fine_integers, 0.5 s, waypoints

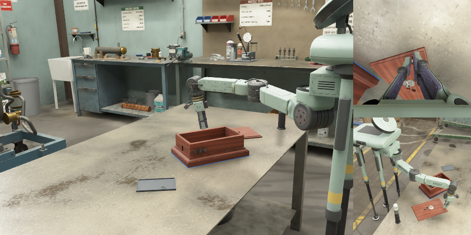R 846 -237 807, -17 -8 -98, 45 -89 -1, 6. Base. Camera -55 1309 1359, 55 -79 -27, -82 -57 -3
84596,-23680,80741,30083,7119,-2822,613,0,0,0

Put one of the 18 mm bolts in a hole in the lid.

84660,-23665,80369,30062,7158,-2806,32,2,-1,0
